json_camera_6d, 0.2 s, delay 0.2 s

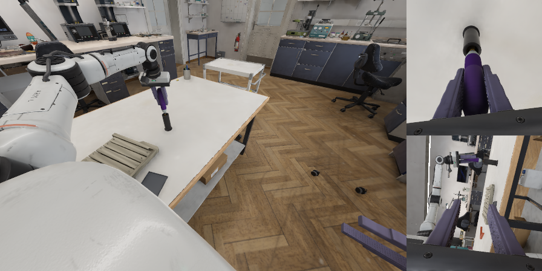R 364 218 321, -78 -42 46, 0 74 67, 46. L -221 -183 743, -1 54 84, -100 1 -1, 30. Base. Head 38 42. Camera 1307, 0 -74 -67
{"right": {"position": [0.364, 0.218, 0.321], "rotation": [0.622, -0.528, 0.578, 0.003, 0.740, 0.673], "gripper": 0.046}, "left": {"position": [-0.221, -0.183, 0.743], "rotation": [0.017, 0.840, -0.542, -1.000, 0.012, -0.014], "gripper": 0.030}, "base": [0.000, 0.000, 0.000], "head": [0.670, 0.736]}

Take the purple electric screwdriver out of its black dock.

{"right": {"position": [0.364, 0.218, 0.321], "rotation": [0.622, -0.528, 0.578, 0.003, 0.740, 0.673], "gripper": 0.046}, "left": {"position": [-0.221, -0.234, 0.695], "rotation": [0.018, 0.841, -0.541, -1.000, 0.012, -0.015], "gripper": 0.020}, "base": [0.000, 0.000, 0.000], "head": [0.673, 0.736]}
